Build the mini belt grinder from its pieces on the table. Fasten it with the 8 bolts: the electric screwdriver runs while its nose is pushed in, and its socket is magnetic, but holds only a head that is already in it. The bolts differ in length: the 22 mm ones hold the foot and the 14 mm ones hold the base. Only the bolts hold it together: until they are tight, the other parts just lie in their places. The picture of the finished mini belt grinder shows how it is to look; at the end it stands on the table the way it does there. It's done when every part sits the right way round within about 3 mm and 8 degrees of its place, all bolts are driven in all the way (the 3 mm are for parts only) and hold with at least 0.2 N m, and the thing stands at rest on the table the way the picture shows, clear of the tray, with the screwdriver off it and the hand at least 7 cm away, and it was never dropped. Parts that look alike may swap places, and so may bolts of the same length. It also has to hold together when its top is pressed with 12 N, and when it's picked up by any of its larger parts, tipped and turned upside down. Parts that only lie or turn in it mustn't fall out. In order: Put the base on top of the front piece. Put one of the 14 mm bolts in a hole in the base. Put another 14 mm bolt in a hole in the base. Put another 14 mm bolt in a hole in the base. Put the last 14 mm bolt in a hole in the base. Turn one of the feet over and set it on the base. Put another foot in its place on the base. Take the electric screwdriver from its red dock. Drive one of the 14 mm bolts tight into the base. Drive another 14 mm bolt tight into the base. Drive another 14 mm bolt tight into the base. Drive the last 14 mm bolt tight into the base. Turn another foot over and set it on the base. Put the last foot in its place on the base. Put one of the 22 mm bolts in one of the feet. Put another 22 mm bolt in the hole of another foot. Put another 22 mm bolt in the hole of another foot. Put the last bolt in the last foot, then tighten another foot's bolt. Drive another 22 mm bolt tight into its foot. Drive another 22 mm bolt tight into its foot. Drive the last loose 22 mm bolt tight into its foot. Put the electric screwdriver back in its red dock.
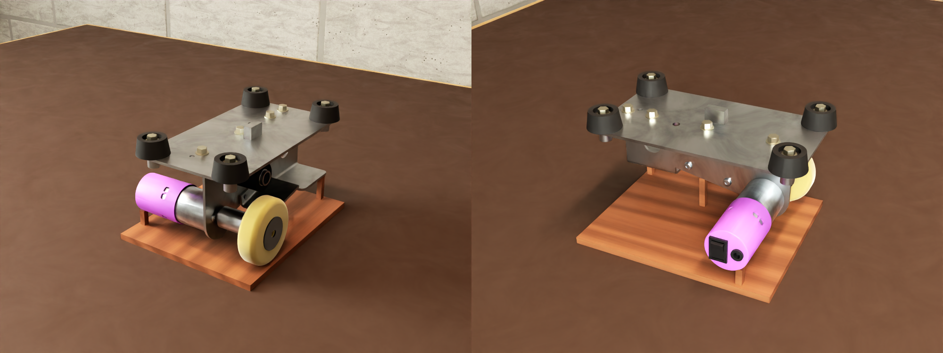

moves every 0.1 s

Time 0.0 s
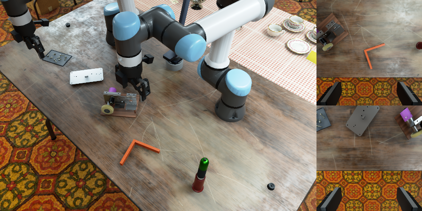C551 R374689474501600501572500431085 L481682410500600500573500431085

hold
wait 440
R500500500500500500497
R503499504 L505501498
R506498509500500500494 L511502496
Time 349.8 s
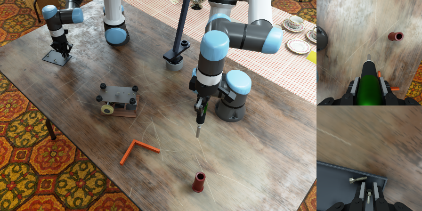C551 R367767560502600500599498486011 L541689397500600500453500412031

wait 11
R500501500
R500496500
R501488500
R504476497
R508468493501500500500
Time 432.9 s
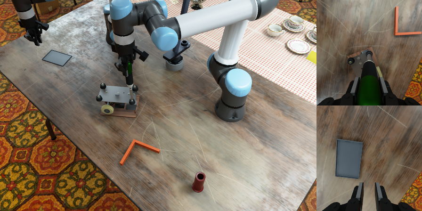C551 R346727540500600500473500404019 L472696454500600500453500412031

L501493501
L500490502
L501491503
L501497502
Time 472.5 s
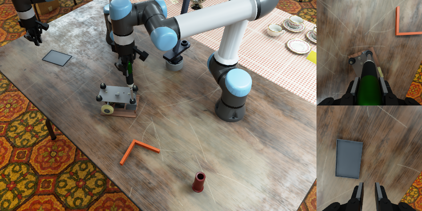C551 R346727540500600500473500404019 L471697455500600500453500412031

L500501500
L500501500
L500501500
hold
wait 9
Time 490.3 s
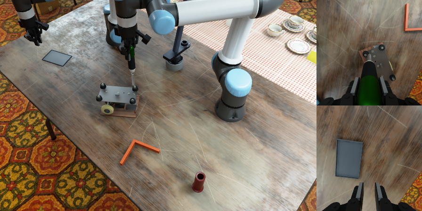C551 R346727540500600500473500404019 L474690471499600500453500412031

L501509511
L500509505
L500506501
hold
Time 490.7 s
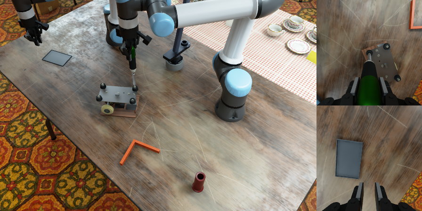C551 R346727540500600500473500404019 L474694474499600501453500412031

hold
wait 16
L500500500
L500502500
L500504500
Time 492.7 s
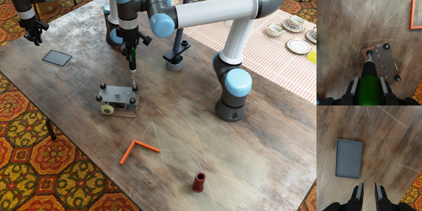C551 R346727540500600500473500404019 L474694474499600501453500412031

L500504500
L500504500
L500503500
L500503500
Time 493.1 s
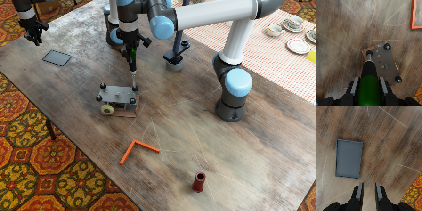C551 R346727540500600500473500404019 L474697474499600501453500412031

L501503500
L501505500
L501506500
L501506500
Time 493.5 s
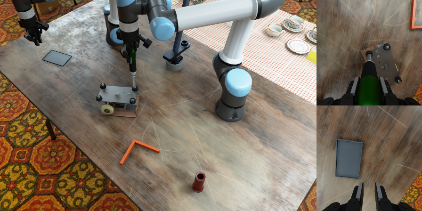C551 R346727540500600500473500404019 L474698474499600500453500412031

L501505500
L500505500
hold
hold
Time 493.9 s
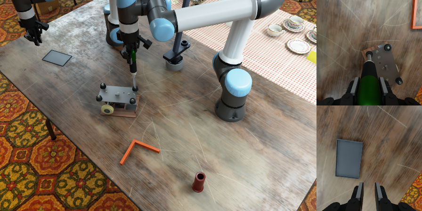C551 R346727540500600500473500404019 L474698474499600501453500412031

L501504500
hold
hold
L500504500
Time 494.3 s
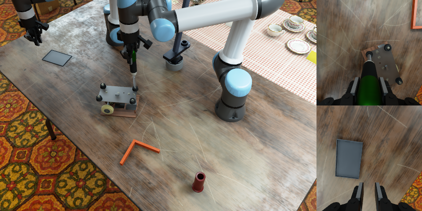C551 R346727540500600500473500404019 L475699474499600501453500412031

hold
L500504500
hold
L500504500
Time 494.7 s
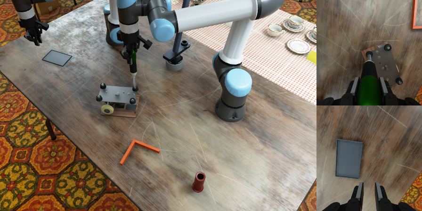C551 R346727540500600500473500404019 L474699474499600501453500412031

hold
L500504500
L500505500
hold
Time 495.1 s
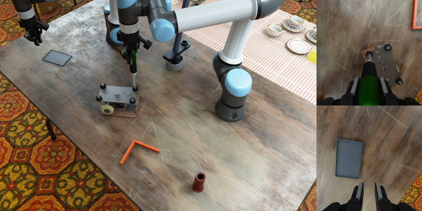C551 R346727540500600500473500404019 L474699474499600501453500412031

hold
hold
L501504500
hold
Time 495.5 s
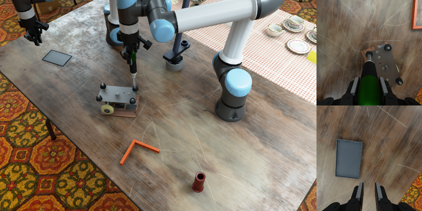C551 R346727540500600500473500404019 L474699474499600501453500412031

L500504500
L500504500
hold
L501505500
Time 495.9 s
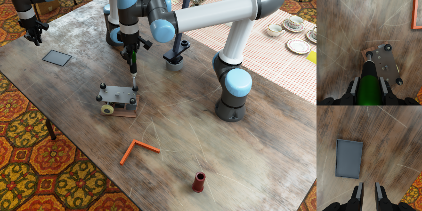C551 R346727540500600500473500404019 L474699474499600501453500412031

hold
hold
L500504500
hold
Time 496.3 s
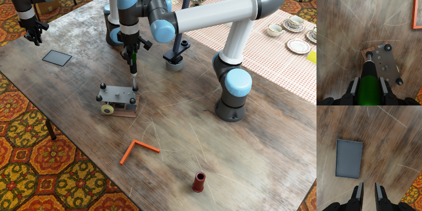C551 R346727540500600500473500404019 L474700474499600501453500412031

L500505500
hold
hold
hold
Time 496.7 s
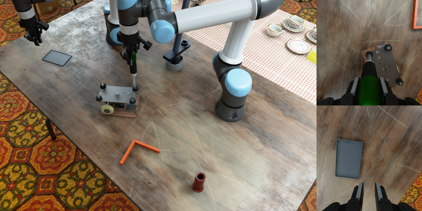C551 R346727540500600500473500404019 L474700474499600501453500412031

hold
L501505500
hold
hold
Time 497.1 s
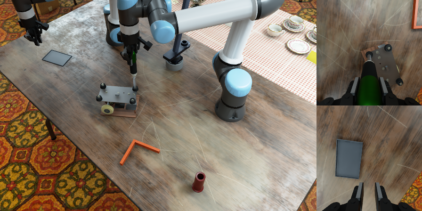C551 R346727540500600500473500404019 L475700474499600501454500411031

hold
hold
hold
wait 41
L500503500
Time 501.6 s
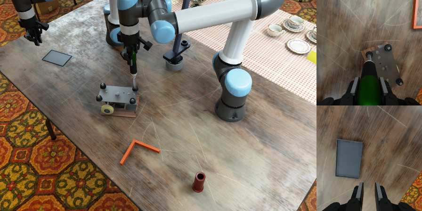C551 R346727540500600500473500404019 L475700474499600501453500412031

L500499500
L500493500
L498484501
L493475501
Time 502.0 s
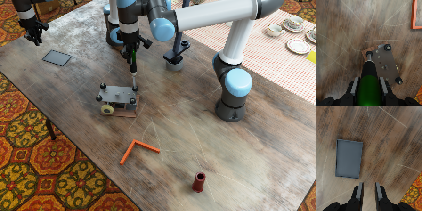C551 R346727540500600500473500404019 L474697474499600501453500412031

L482472502
L470475503500500500500
L460483503
L454489504
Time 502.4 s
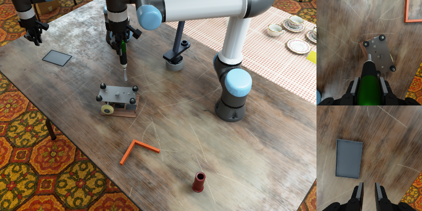C551 R346727540500600500473500404019 L462686476499600500453499412031

L453496504
L453501504
L459508504
L466511503
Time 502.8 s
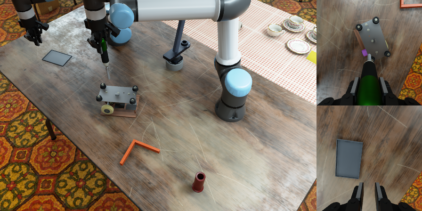C551 R346727540500600500473500404019 L442687478499600500453500412031

L476513502
L487513501
L494511501
L499508500
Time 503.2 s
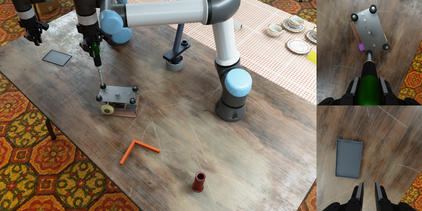C551 R346727540500600500473500404019 L435693478499600501453500412031

hold
L500500500
hold
hold
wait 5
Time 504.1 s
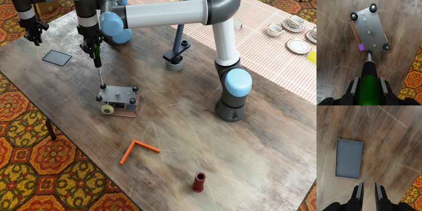C551 R346727540500600500473500404019 L435694478498600501453500412031

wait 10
L500501500
L500503500
L500504500
L500504500
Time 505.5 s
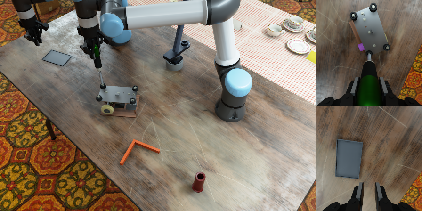C551 R346727540500600500473500404019 L435695478499600501453500412031

L500503500
L500503500
L500503500
L500504500
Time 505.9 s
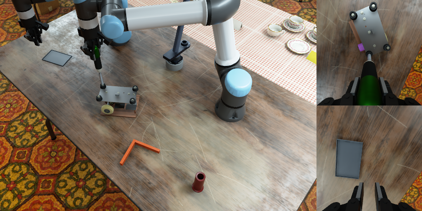C551 R346727540500600500473500404019 L435697478498600501453500412031

L500505500
L500506500
L501506501
L501507500
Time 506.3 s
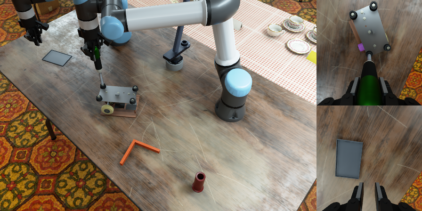C551 R346727540500600500473500404019 L435698479498600501453500412031

hold
L500506500
L500504500
L500504500
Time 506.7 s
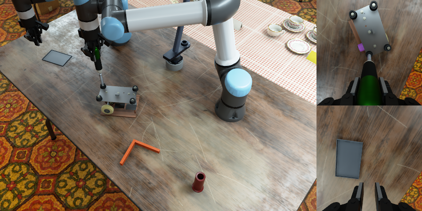C551 R346727540500600500473500404019 L435698479498600501453500412031

hold
L500505500
hold
hold
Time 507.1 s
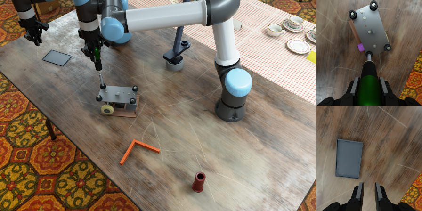C551 R346727540500600500473500404019 L435699479498600501453500412031

hold
hold
L500504500
L500505500
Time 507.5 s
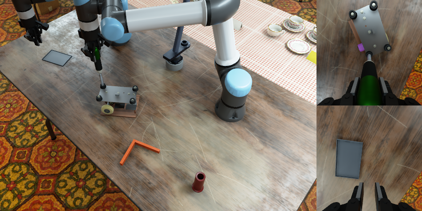C551 R346727540500600500473500404019 L435699479498600501453500412031

hold
hold
hold
L501505500
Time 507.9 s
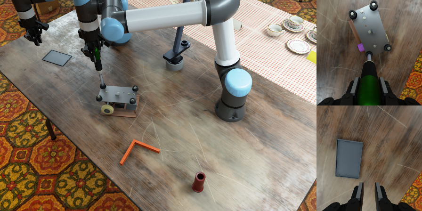C551 R346727540500600500473500404019 L435699479498600501453500412031

hold
hold
L500505500
hold
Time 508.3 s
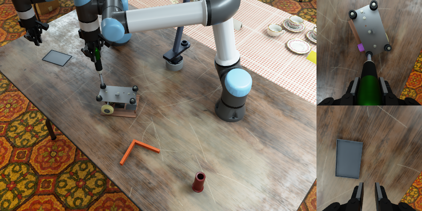C551 R346727540500600500473500404019 L435699479498600501453500412031

hold
L500505500
hold
hold
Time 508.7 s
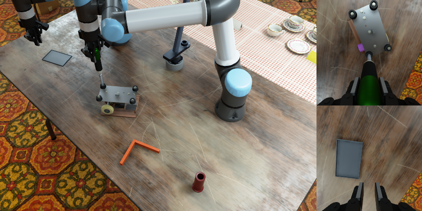C551 R346727540500600500473500404019 L435700479498600501453500412031

hold
L500505500
hold
hold
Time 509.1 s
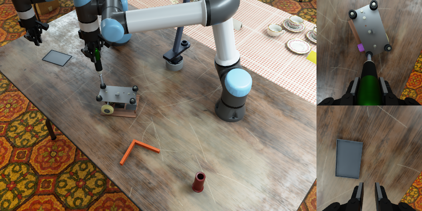C551 R346727540500600500473500404019 L435700479498600501453500412031

L501505500
hold
L500505500
L500505500
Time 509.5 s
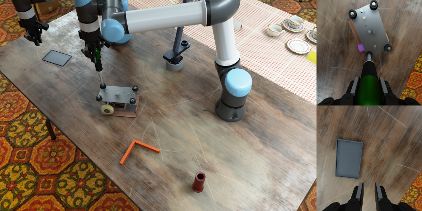C551 R346727540500600500473500404019 L435700479498600501453500412031

hold
hold
hold
hold
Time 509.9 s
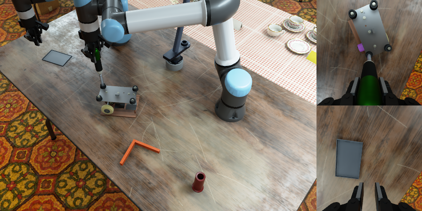C551 R346727540500600500473500404019 L435700479498600501453500412031

hold
hold
hold
hold
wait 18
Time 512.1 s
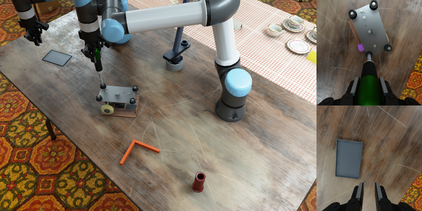C551 R346727540500600500473500404019 L435700479498600501453500412031

hold
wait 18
L500501500
L500496500
L500488499
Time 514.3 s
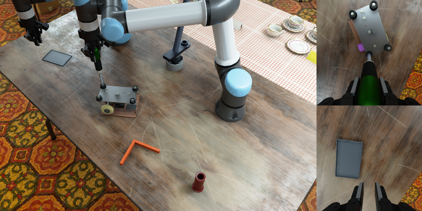C551 R346727540500600500473500404019 L435699479498600501453500412031

L500479496
L499473485
L498478474
L497487466500500500500
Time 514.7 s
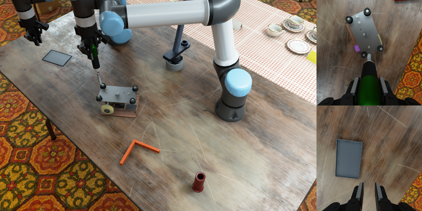C551 R346727540500600500473500404019 L434689470498600501453500412031

L496496464
L496504471
L497508480
L499509490
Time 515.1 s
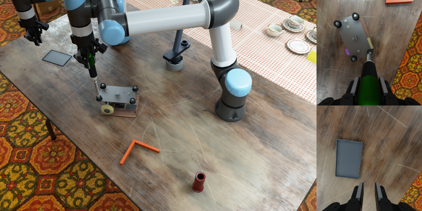C551 R346727540500600500473500404019 L433692459498600501453500412031

L500508496
L500505500
L500501500
hold
hold
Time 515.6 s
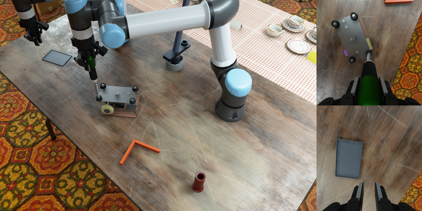C551 R346727540500600500473500404019 L433694459498600500453499412031

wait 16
L500500500
L500502500
L500504501
L500505501
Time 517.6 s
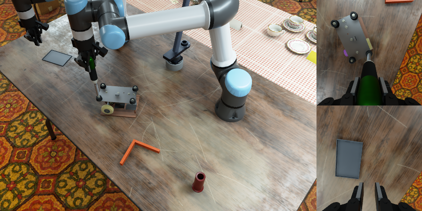C551 R346727540500600500473500404019 L433695459498600500453500412031

L500504500
L500503499
L500503500
L500503500
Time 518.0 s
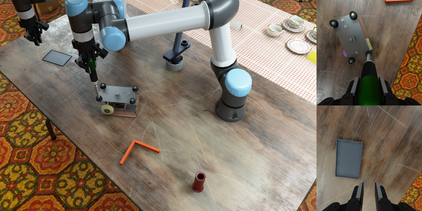C551 R346727540500600500473500404019 L433697459498600500453499412031

L500505500
L500506500
L500506501
L500506501
